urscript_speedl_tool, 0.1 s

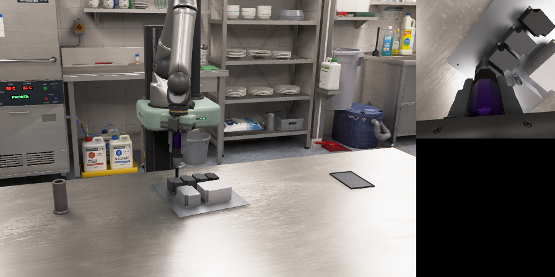R -96 451 1368, -2 100 -7, 94 -1 -35, 31. Base. Camera 595, 0 29 96, 100 -2 0

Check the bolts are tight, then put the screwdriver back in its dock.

speedl(in_tool([0.001, 0.001, -0.020, 0.00, 0.00, 0.00]), a=5)
rq_move(255)
set_base([0.000, 0.000, 0.00])
